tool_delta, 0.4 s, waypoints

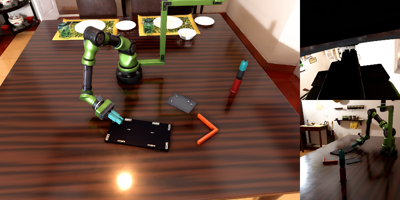R -155 830 695, 81 35 -48, 51 0 86, 6. Camera 865, 0 70 71, 100 0 0

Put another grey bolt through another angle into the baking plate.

R477484495492532496499
